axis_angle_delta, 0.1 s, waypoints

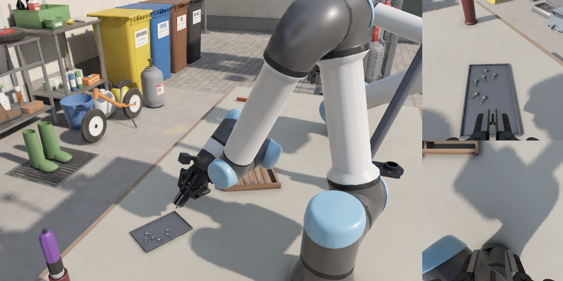R 220 -331 1023, -1 0 -100, 45 -89 -1, 30. L 465 328 838, 39 62 -68, 85 -53 1, 6. Camera 72 1046 1454, 34 -82 -47, -93 -38 -2

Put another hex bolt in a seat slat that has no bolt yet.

right position: 0.0 0.0 0.1; rotation: 0.09 -0.78 -0.61 1.0
left position: -1.4 -1.8 0.6; rotation: -0.67 0.44 0.61 10.0; gripper: 0.5
